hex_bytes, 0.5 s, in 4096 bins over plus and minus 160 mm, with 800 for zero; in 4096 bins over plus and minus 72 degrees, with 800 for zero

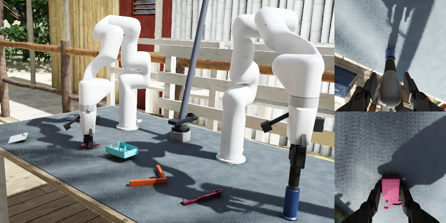R -341 492 1459, 0 100 0, -41 0 91, 42. L 383 327 908, 1 100 1, 20 -1 98, 56. Camera 518, 1 22 97, 100 -4 0

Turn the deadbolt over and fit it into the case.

801801802800800800FE18018008008008008005F5
